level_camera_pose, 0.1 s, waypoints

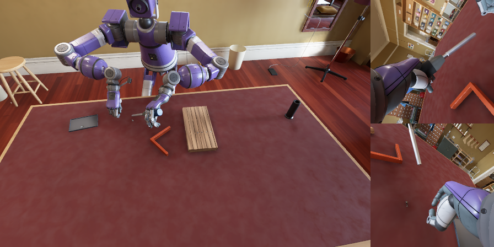R -357 742 757, -1 100 0, -3 0 -100, 2, tips 17 35 106, 18 60 108, 6 43 74, -10 40 66. L -123 646 599, 12 82 -56, 76 29 58, 0, tips 19 -68 114, 22 -74 125, 5 -42 121, -13 -61 121. Base. Camera 789, 1 73 68, 100 -2 0
R411686439499600500497500400002t500500500i500500500m500500500r500500500 L469661400512582444576529558000t500500500i500500500m500500500r500500500 B500500500

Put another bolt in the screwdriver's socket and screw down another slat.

R415687441499600500468500405001t500501499i500499500 L469661400512582444575529559000t503480485i500511498m500506497 B500499500
